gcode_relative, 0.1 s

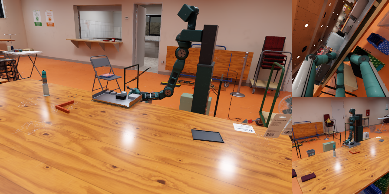R 400 289 -1, -1 100 0, 0 0 -100, 11, tips 0 -20 150, 9 5 147, -9 5 147. Base. Camera -241 1488 494, 36 -87 -34, -92 -40 5

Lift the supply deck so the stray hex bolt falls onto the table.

G91 G1 X0.0 Y0.0 Z0.0 A0.0 B0.0 C0.0 S0.0
M100 (index) 4.0 -1.0 2.1
M100 (middle) -4.0 -1.0 2.1
